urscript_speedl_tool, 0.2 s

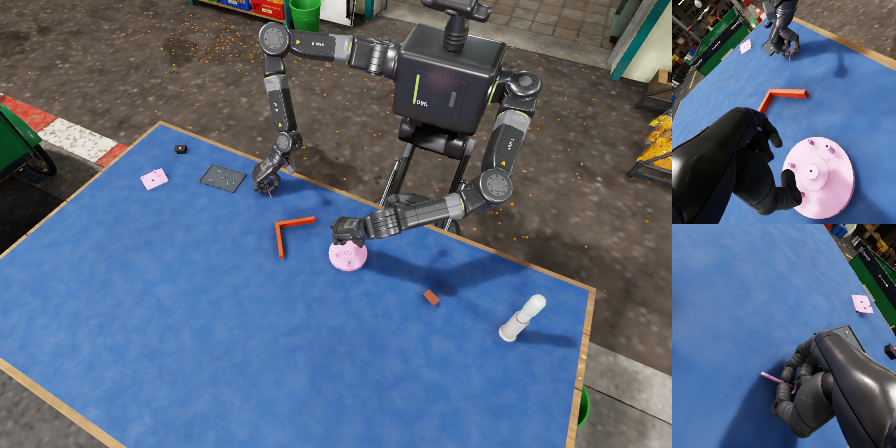R -256 1068 922, 1 100 -1, -95 0 -31, 0, tips 18 37 105, 19 53 107, 7 44 72, -10 40 64, -21 39 58. L 26 980 650, -4 100 4, 87 6 -49, 18, tips 17 -24 106, 17 -70 107, 6 -44 74, -10 -40 66, -21 -39 60. Base. Camera 1065, -1 81 59, 100 1 0

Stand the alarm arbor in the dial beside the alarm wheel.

speedl(in_tool([0.002, 0.001, -0.015, 0.00, 0.00, 0.00]), a=5) # right
rq_move(255) # right
set_thumb([0.000, 0.007, -0.001]) # right
set_index([0.001, -0.006, 0.001]) # right
set_middle([0.000, 0.001, -0.013]) # right
set_ring([0.000, -0.001, -0.013]) # right
set_little([0.000, 0.000, -0.008]) # right
speedl(in_tool([0.000, 0.000, 0.000, 0.00, 0.00, 0.00]), a=5) # left
rq_move(208) # left
set_thumb([0.000, 0.000, 0.000]) # left
set_index([0.000, 0.000, 0.000]) # left
set_middle([0.000, 0.000, 0.000]) # left
set_ring([0.000, 0.000, 0.000]) # left
set_little([0.000, 0.000, 0.000]) # left
set_base([0.000, 0.000, 0.00])
